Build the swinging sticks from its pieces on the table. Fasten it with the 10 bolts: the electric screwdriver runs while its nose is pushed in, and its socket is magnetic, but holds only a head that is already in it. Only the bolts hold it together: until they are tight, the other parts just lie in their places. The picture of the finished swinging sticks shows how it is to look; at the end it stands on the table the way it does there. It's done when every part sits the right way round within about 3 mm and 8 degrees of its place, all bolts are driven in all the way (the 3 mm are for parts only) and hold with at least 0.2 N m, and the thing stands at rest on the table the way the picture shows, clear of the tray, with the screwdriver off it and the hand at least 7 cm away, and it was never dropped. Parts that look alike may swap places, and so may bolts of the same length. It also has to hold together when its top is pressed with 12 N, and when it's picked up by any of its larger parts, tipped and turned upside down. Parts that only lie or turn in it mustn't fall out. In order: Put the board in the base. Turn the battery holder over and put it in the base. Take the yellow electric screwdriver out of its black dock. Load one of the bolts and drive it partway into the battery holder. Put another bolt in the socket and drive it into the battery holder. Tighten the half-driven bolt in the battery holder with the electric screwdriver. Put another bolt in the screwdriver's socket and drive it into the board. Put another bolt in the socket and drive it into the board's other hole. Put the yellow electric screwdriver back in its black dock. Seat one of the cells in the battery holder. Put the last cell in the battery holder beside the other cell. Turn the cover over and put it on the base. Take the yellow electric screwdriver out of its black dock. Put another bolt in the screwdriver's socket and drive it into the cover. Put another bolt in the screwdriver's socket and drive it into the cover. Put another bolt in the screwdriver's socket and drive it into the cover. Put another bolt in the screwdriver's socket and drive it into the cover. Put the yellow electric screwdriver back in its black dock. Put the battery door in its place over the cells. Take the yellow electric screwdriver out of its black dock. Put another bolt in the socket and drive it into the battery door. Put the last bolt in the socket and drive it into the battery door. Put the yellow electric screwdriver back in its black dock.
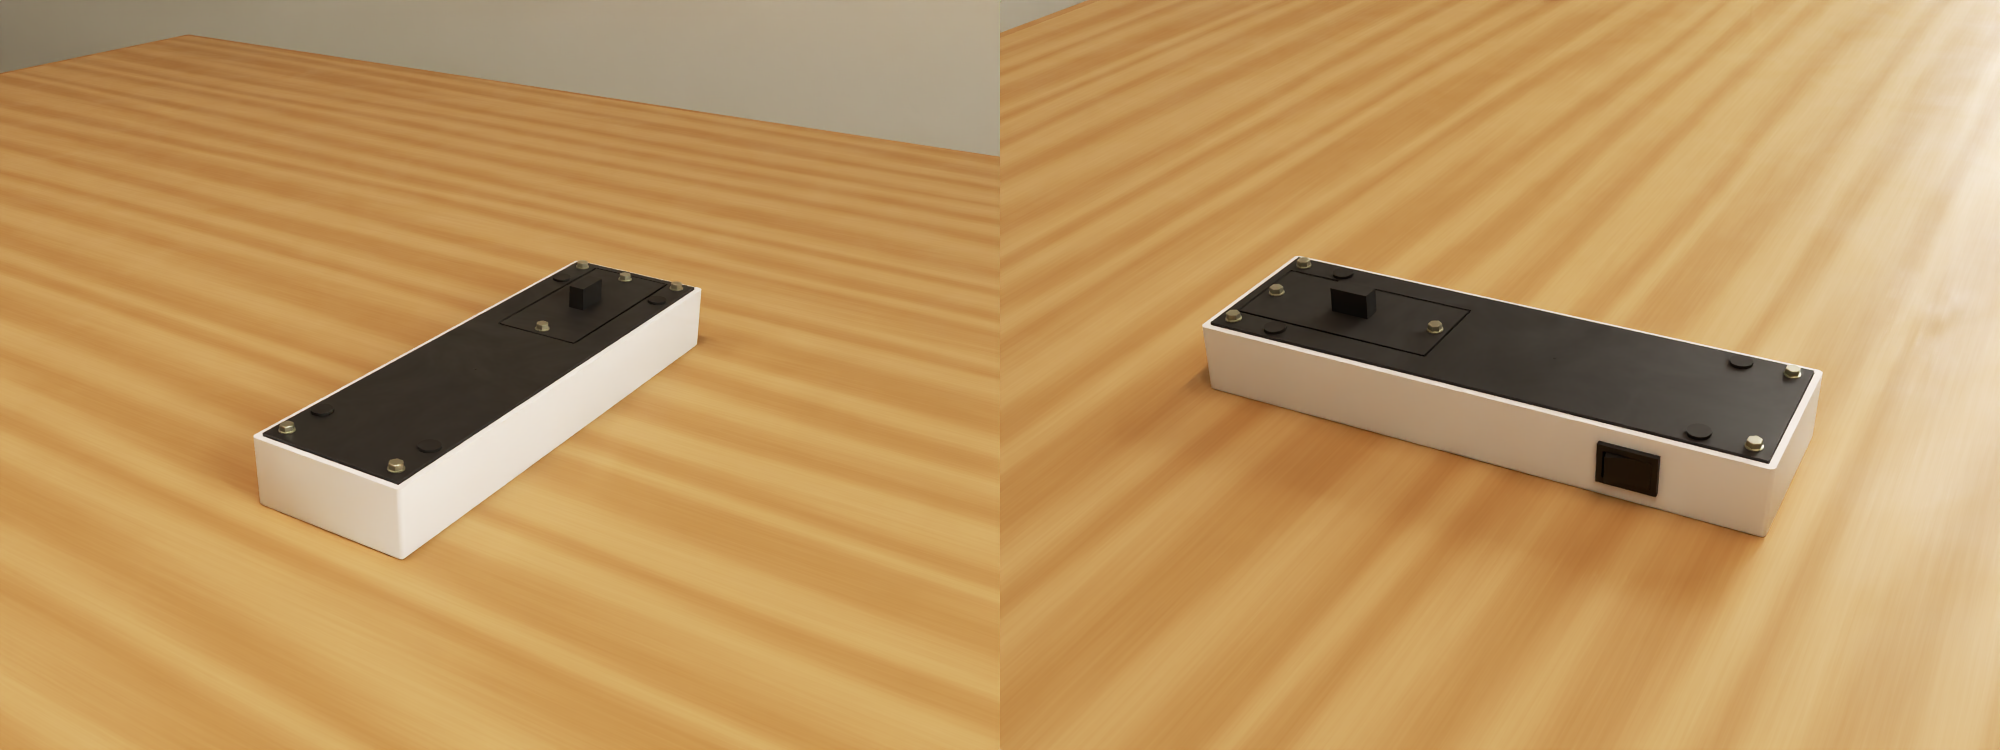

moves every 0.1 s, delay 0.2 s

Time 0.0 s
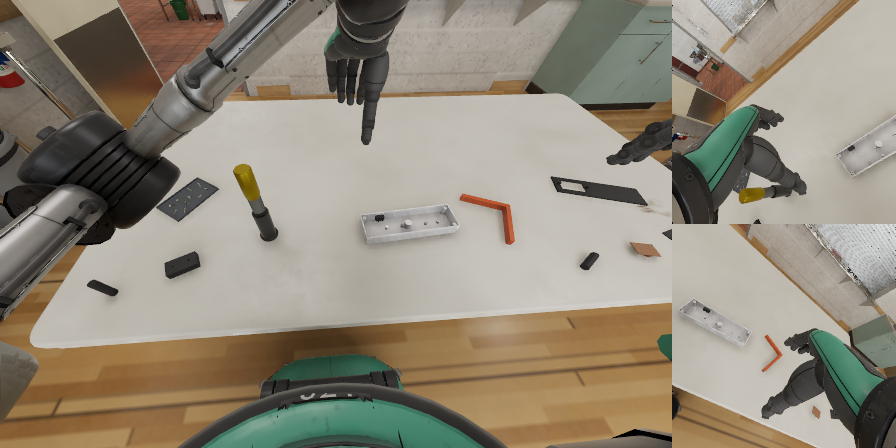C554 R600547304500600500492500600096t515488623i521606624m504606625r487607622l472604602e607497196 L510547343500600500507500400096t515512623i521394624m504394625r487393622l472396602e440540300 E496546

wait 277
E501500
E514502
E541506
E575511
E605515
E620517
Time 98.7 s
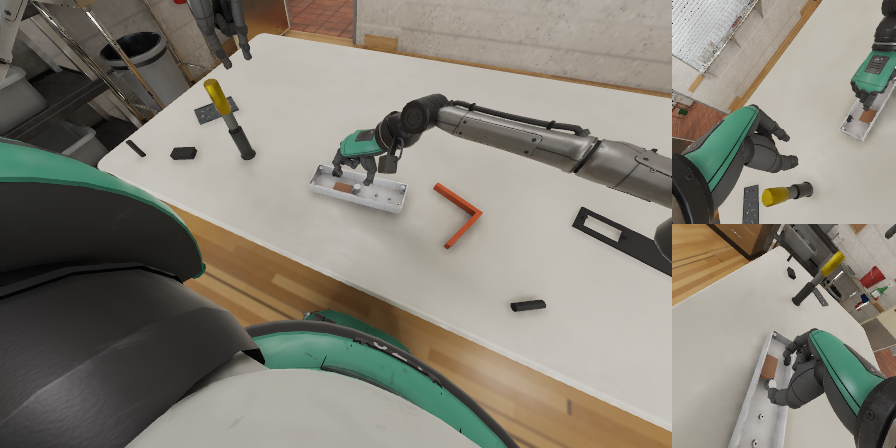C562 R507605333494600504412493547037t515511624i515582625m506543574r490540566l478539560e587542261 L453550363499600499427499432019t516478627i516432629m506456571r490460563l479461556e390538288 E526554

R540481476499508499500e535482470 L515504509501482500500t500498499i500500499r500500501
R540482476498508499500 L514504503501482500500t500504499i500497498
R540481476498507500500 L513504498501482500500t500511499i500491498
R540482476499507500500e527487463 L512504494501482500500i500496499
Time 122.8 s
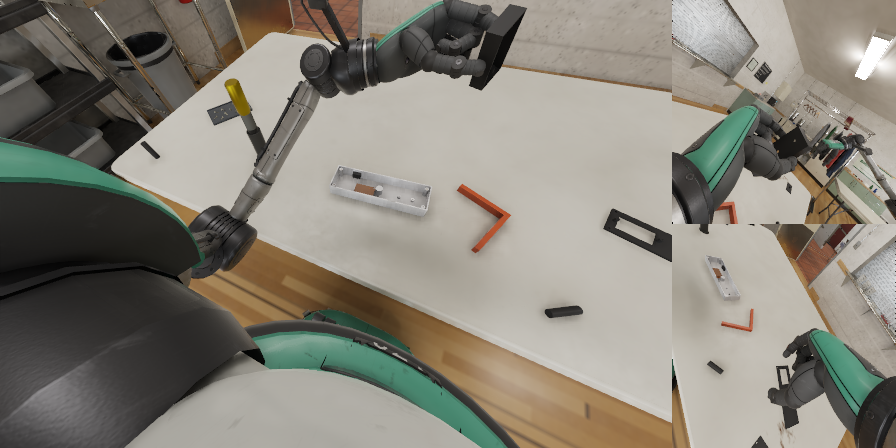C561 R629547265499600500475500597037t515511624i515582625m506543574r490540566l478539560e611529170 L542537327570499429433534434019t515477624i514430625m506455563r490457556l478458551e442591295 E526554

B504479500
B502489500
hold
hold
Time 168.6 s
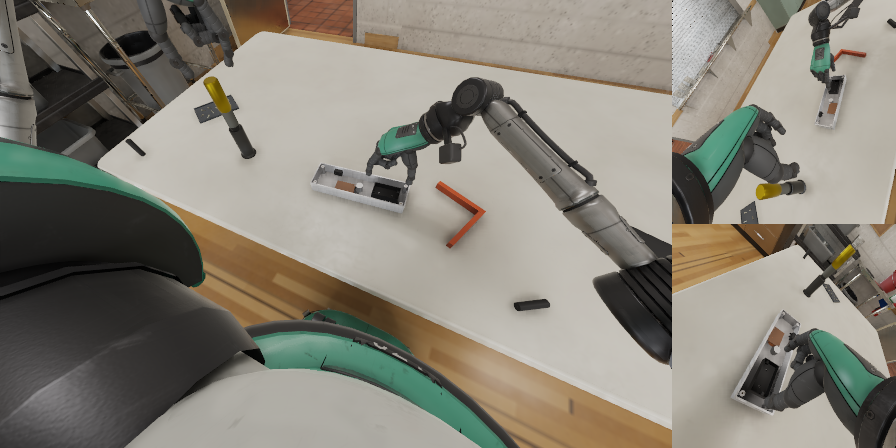C561 R529602337500600499406500535059t515498625i517597626m505546593r490538578l480537565e588564257 L448544351500600500409500458033t515487624i515420625m506457574r490459566l479461559e397553291 E526554

Rt500496499i502503499m500527504r499546512l492559510
Rm500511500r500522499l498531496
Ri501502499r500512498l500511495
Rl500505497
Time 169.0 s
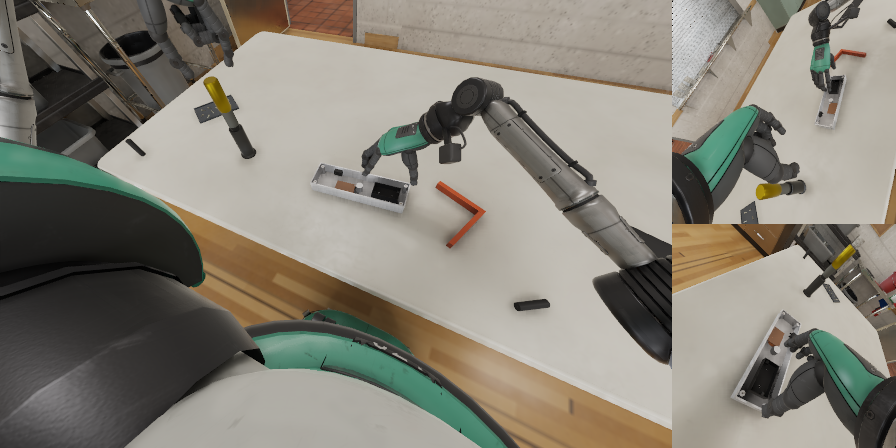C561 R529602337500600499406500535096t515489623i520604625m504602626r488595624l472592607e588564257 L448544351500600500409500458033t515487624i515420625m506457574r490459566l479461559e397553291 E526554

Rl500503498
Rl500501500
hold
R501496500
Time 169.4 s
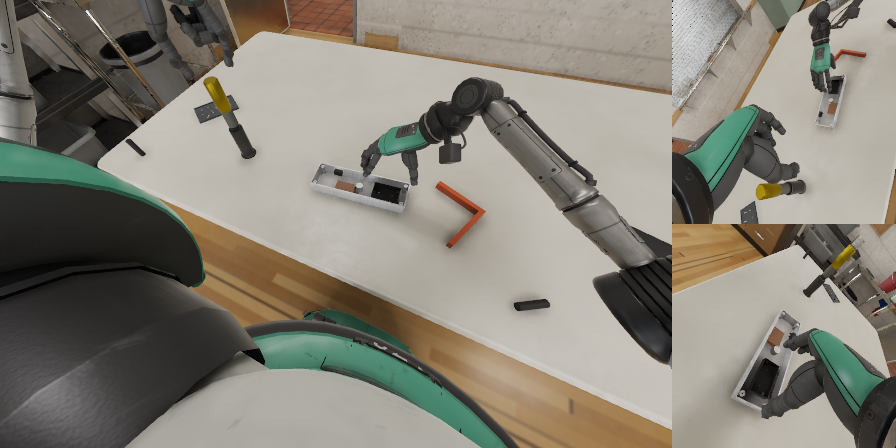C561 R529602337500600499406500535096t515488623i521601626m504606626r487606622l472604602e588564257 L448544351500600500409500458033t515487624i515420625m506457574r490459566l479461559e397553291 E526554

R503490500502499500500l500501500
R507480500505498500500
R511470500508497500500
R515460500510496500500
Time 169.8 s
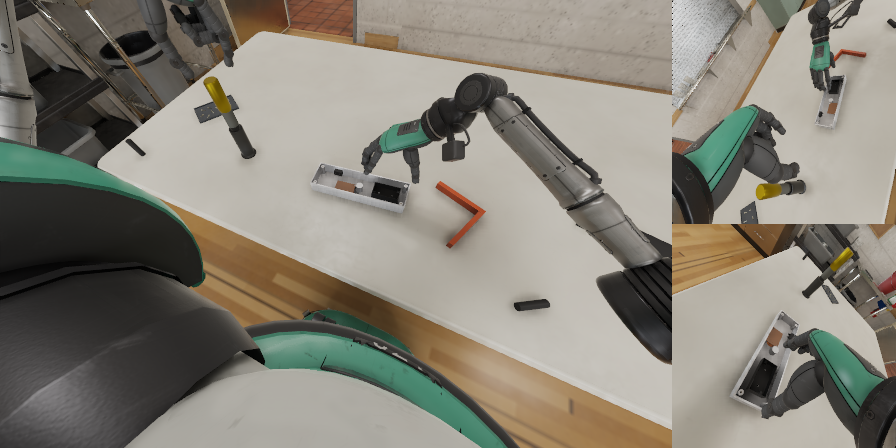C561 R529600337500600501406499534096t515488623i521601626m504606626r487606622l472604602e589564257 L448544351500600500409500458033t515487624i515420625m506457574r490459566l479461559e397553291 E526554

R518454500512495500500
R520451499513494500500
R520452497514494501500
R521454496514494501500
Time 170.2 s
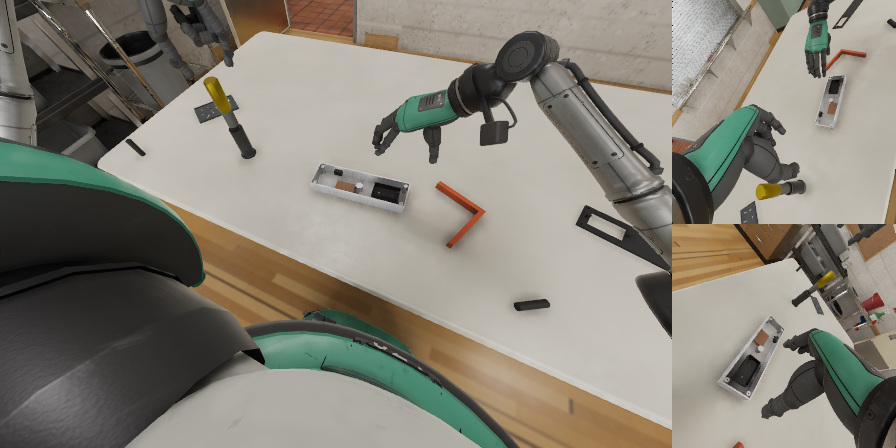C561 R536583337499599516404495528096t515488623i521601626m504606626r487606622l472603603e595560255 L448544351501600500409500458033t515487624i515420625m506457574r490459566l479461559e397553291 E526554

R523455494515493500500
R524457493516493500500e520490486
R525459492517493500500
R526462489517492500500
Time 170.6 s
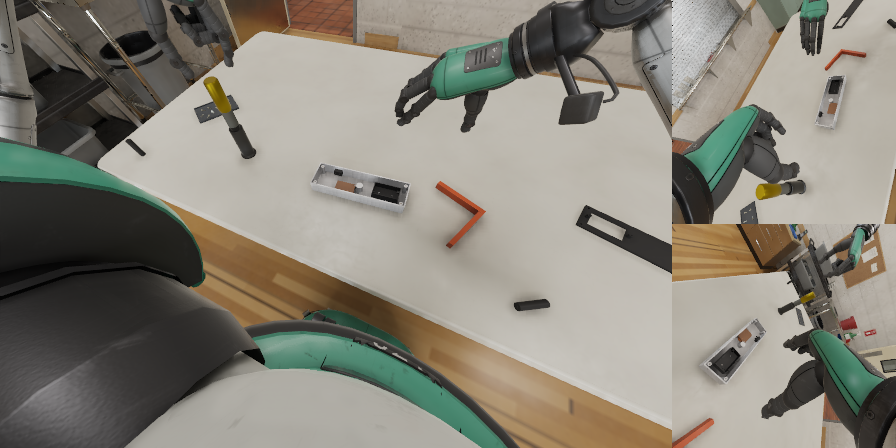C561 R544564336496593536402490517096t515488623i521601626m504606626r487606622l472603603e602557250 L448544351501600500409500458033t515487624i515420625m506457574r490459566l479461559e397553291 E526554

R526464487518492500500
R525470485518492501500
R525475483518492501500
R526480481518492500500
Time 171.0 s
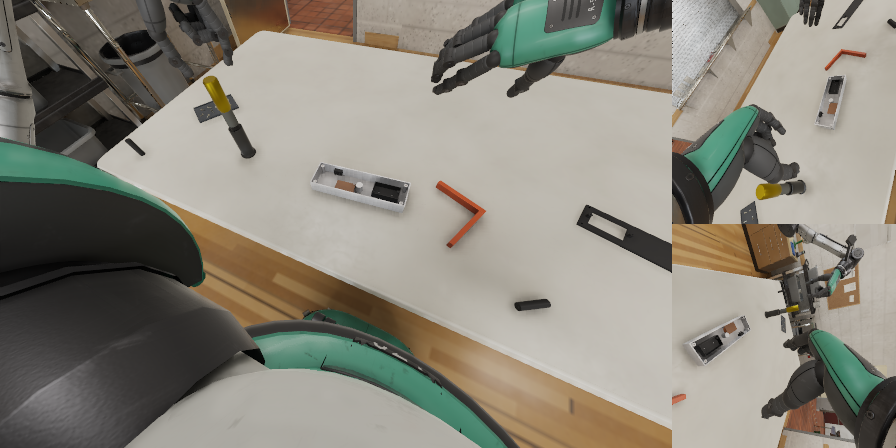C561 R554548332491581558401487503096t515488623i521601626m504606626r487606622l472603603e609554243 L448544351501600500409500458033t515487624i515420625m506457574r490459566l479461559e396553291 E526554

R526484480518493500500
R526489478518492501500
R526494475518492501500
R526500473518492500500
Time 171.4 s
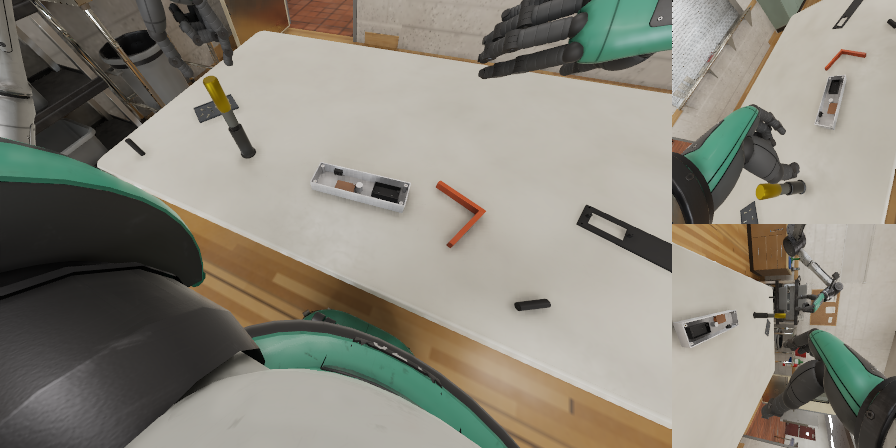C561 R564540325483564575401487489096t515488623i521601626m504606626r487606622l472603603e614557231 L448544351501600500409500458033t515487624i515420625m506457574r490459566l479461559e396553291 E526554

R526505472517492500500
R525510470517492500500
R525515468518492501500
R525520467518492501500
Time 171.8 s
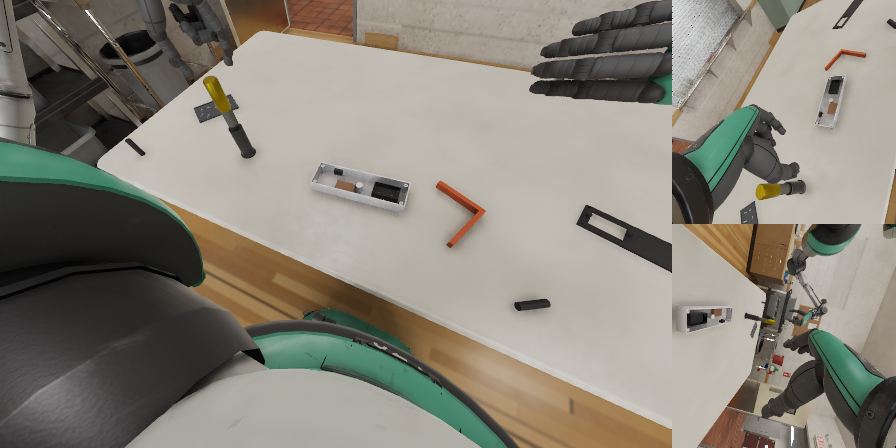C561 R575539315474543586404491475096t515488623i521601626m504606626r487606622l472603603e615564215 L448544351501600500409500458033t515487624i515420625m506457574r490459566l479461559e396553291 E526554

R525524465517492501500
R523525467516493500500e479520467
R520525470514494500500
R516521477511495500500
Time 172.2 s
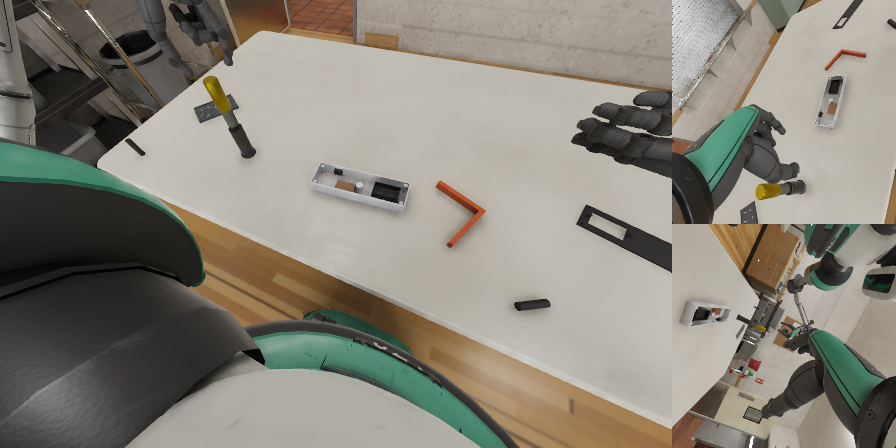C561 R584546301464520591407498464096t515488623i521602626m504606626r487606622l472603603e610573199 L448544351501600500409500458033t515487624i515420625m506457574r490459566l479461559e396553291 E526554

R511516484507497500500
R506509492503498500500
hold
R500501500
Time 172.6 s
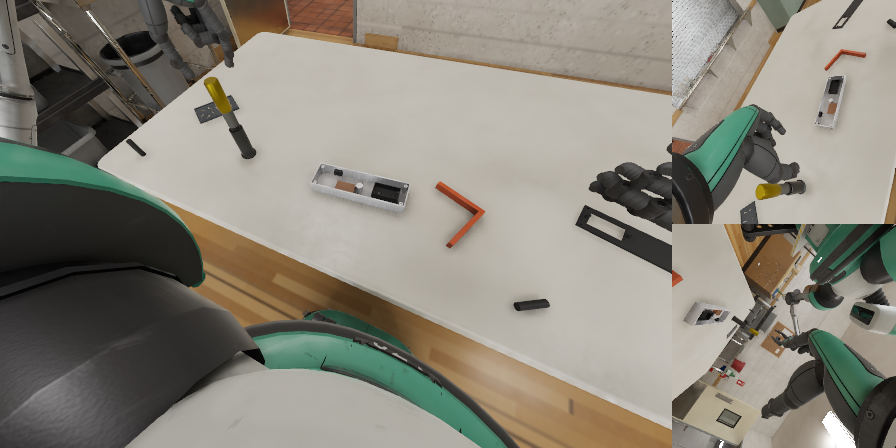C561 R590553293459506591409504459096t515488623i521602626m504606626r487606622l472603603e603579192 L448544351501600500409500458033t515487624i515420625m506457574r490459566l479461559e397553291 E526554

hold
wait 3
B500502500
B500507500
L499500500 B500513500
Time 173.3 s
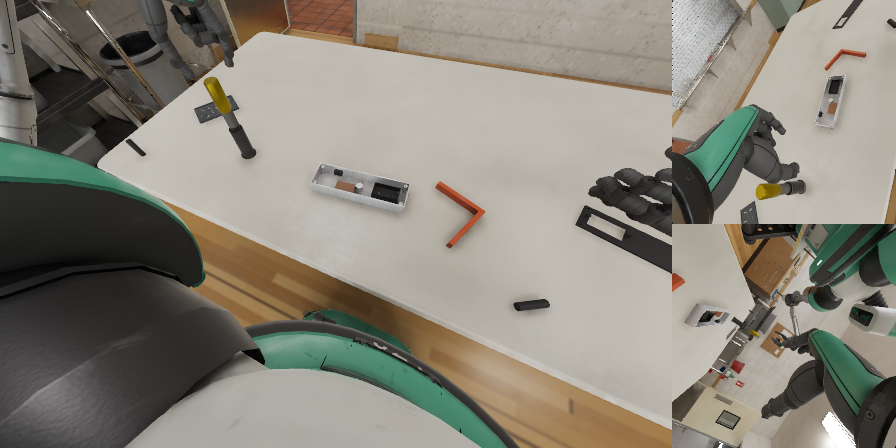C561 R590554292458507591409504458096t515488623i521602626m504606626r487606622l472603603e602580191 L448544351500600500409500458033t515487624i515420625m506457574r490459566l479461559e397553291 E526554

B500518500
B500523500
B500528500
B500533500
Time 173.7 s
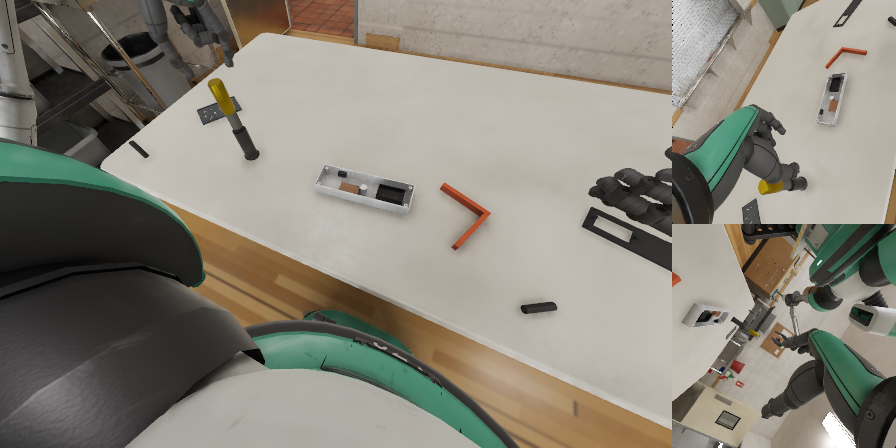C561 R586557295458506590410504458096t515488623i521602625m504606626r487606622l472603603e598583194 L443547353500600500409500457033t515487624i515420625m506457574r490459566l479461559e392556293 E526554

B500537500
B500542500
B500546500
B500550500
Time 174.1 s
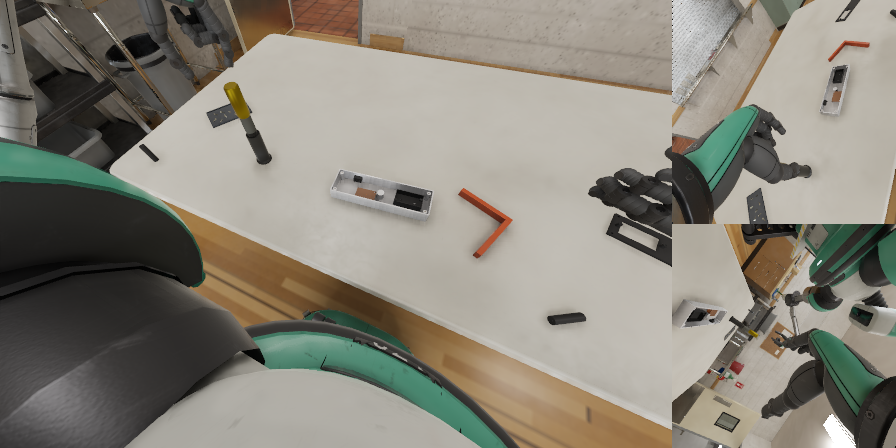C561 R582551294458506591409504458096t515488623i521602625m504606626r487606622l472603603e593577194 L440541353500600500409500458033t515487624i515420625m506457574r490459566l479461559e387550294 E526554

B500554500
B500557500
B500560500
B500562500
